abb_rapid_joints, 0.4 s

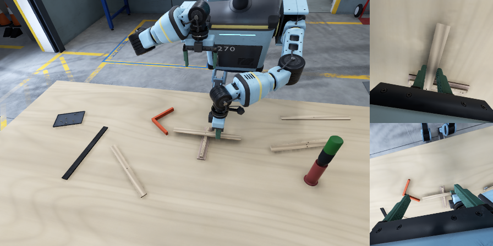R joints 123 32 -62 116 106 -116 87, 410 -136 280, 0 0 -100, 0 100 0, 110. L joints 112 0 -91 61 83 -85 151, 577 -30 33, 0 0 -100, 100 0 0, 25. Torso joints 352. Base. Camera 1241 25 767, -68 -21 -70, -23 97 -7
T_ROB_R: MoveAbsJ [123.0,32.5,-61.6,115.7,105.5,-115.5,87.3], vmax, fine, tool0;
T_ROB_R: g_MoveTo 110.0;
T_ROB_L: MoveAbsJ [112.1,0.3,-90.8,60.9,82.9,-84.9,150.8], vmax, fine, tool0;
T_ROB_L: g_MoveTo 25.4;
Set_torso [351.9];
Set_base [0.0,0.0,0.0];

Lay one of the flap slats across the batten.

T_ROB_L: MoveAbsJ [111.6,0.2,-90.9,60.5,82.5,-84.4,150.6], vmax, fine, tool0;
T_ROB_L: g_MoveTo 0.0;
Set_base [0.2,-0.2,0.0];
